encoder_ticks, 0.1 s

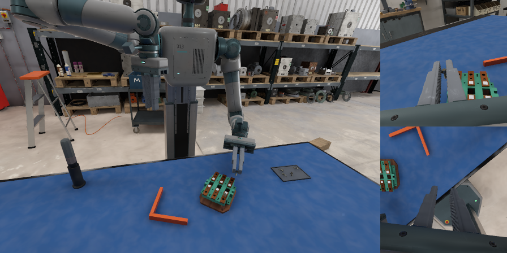R joints 113 50 -105 130 -77 83 127, 456 -229 338, 0 1 -100, -77 -64 0, 24. L joints 2 14 -23 114 -162 31 -3, 628 60 132, 85 -49 -21, -50 -87 1, 11. Torso joints 771. Base. Camera 1069 -254 551, -86 24 -44, 25 97 4
3330,2621,852,3531,1168,2988,3496,24,2066,2211,1787,3341,204,2402,2014,11,771,0,0,2048

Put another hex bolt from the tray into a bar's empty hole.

3330,2621,852,3532,1168,2988,3496,24,2059,2080,1805,3284,195,2408,1892,0,771,0,0,2048
